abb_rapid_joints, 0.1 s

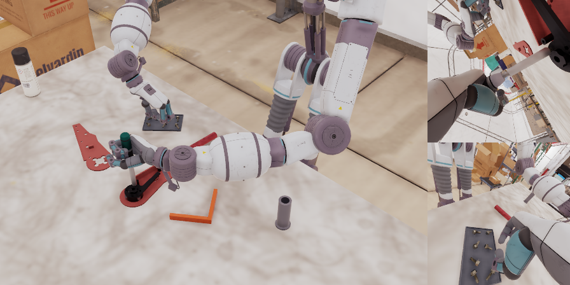R joints 49 65 -66 103 -78 58 100, 475 -288 802, 0 1 -100, -19 98 1, 5, tips 24 40 133, 27 77 135, 9 54 93. L joints 45 16 -44 75 -54 30 2, 811 -131 947, 88 -48 -1, 48 87 -8, 0, tips 47 -76 128, 30 -50 81, 8 -50 80. Torso joints 546. Base. Camera 1337 900 1970, -52 -54 -66, -70 71 -3
T_ROB_R: MoveAbsJ [49.1,64.8,-65.9,103.4,-77.7,58.5,100.2], vmax, fine, tool0;
T_ROB_R: g_MoveTo 5.5;
T_ROB_R: Set_thumb [24.2,39.7,133.2];
T_ROB_R: Set_index [26.9,76.9,135.4];
T_ROB_R: Set_middle [8.8,54.2,92.7];
T_ROB_L: MoveAbsJ [45.4,15.8,-44.3,75.0,-54.0,30.2,2.2], vmax, fine, tool0;
T_ROB_L: g_MoveTo 0.0;
T_ROB_L: Set_thumb [47.0,-76.1,128.0];
T_ROB_L: Set_index [29.6,-49.9,81.0];
T_ROB_L: Set_middle [7.6,-49.9,79.7];
Set_torso [546.0];
Set_base [0.0,0.0,0.0];

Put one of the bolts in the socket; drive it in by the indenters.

T_ROB_R: g_MoveTo 6.0;
T_ROB_R: Set_thumb [24.4,39.5,133.2];
T_ROB_R: Set_middle [8.8,54.2,92.9];
T_ROB_L: MoveAbsJ [45.4,15.8,-44.2,75.1,-53.9,30.2,2.2], vmax, fine, tool0;
T_ROB_L: Set_thumb [46.3,-78.8,126.7];
T_ROB_L: Set_index [30.6,-57.9,74.0];
T_ROB_L: Set_middle [7.6,-53.8,77.7];
Set_base [0.0,-0.1,0.0];
